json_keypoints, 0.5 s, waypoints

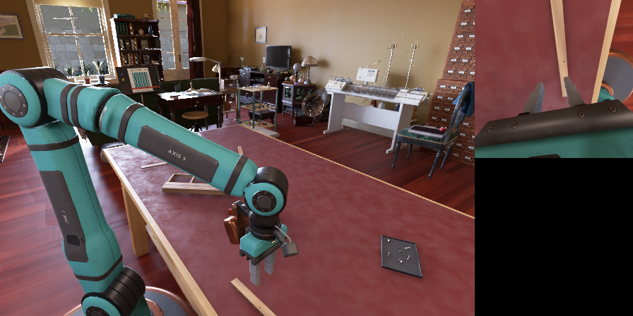R 134 -433 71, -1 1 -100, -92 39 2, 39. Base. Camera -353 -579 578, 85 36 -38, 39 -92 0
{"arm": {"points": [135.1, -434.2, 190.7, 160.9, -444.1, 70.3, 106.5, -421.1, 71.2]}, "base": [0.0, 0.0, 0.000]}

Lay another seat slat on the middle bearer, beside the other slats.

{"arm": {"points": [81.8, -484.6, 170.0, 108.0, -498.4, 50.0, 55.7, -471.1, 49.9]}}
